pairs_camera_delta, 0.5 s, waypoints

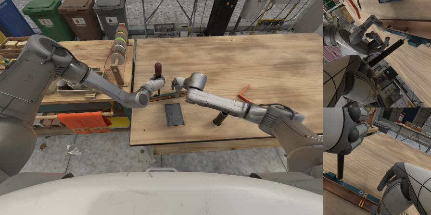R 76 -95 821, -26 56 79, -21 -83 52, 21, tips 15 25 122, 17 77 123, 6 47 80, -11 43 71. L -37 -192 750, -17 -78 60, -98 7 -18, 0, tips 23 -67 113, 22 -45 68, 5 -43 69, -11 -40 64. Base. Head 0 58. Camera 682, 0 -53 -85

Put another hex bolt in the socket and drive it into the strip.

R: position x=+0 y=+4 z=+6 rotation rx=+0.1 ry=+0.0 rz=+0.0 grip=-1 thumb thumb_x=+0 thumb_y=+0 thumb_z=+0 middle middle_x=+0 middle_y=+0 middle_z=+0 ring ring_x=+0 ring_y=+0 ring_z=+0 | L: position x=+0 y=+0 z=+0 rotation rx=-0.4 ry=+0.1 rz=-0.1 thumb thumb_x=+1 thumb_y=-3 thumb_z=-2 index index_x=+0 index_y=+0 index_z=-3 middle middle_x=+0 middle_y=-8 middle_z=-4 ring ring_x=-1 ring_y=-7 ring_z=-7 | base forward=+0 left=+0 turn_left=+0.0
